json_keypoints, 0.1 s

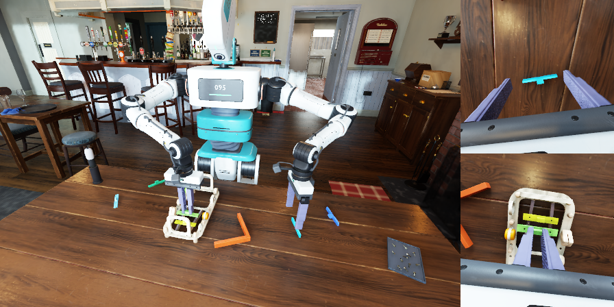R 498 -47 81, -1 0 -100, -2 -100 0, 17. L 438 348 76, 0 -1 -100, -97 -23 0, 108. Base. Camera 1105 233 644, -88 -17 -45, -19 98 1
{"right": {"points": [499.0, -47.2, 200.7, 498.2, -28.9, 80.7, 497.5, -65.4, 80.7]}, "left": {"points": [437.7, 349.1, 196.3, 375.5, 334.0, 76.5, 499.7, 362.8, 76.2]}, "base": [0.0, 0.0, 0.000]}

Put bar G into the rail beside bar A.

{"right": {"points": [500.6, -49.6, 191.7, 500.0, -39.4, 71.7, 499.6, -59.8, 71.7]}, "left": {"points": [437.5, 368.3, 175.3, 375.9, 352.0, 55.3, 499.5, 383.4, 55.3]}, "base": [-0.2, 0.0, 0.001]}
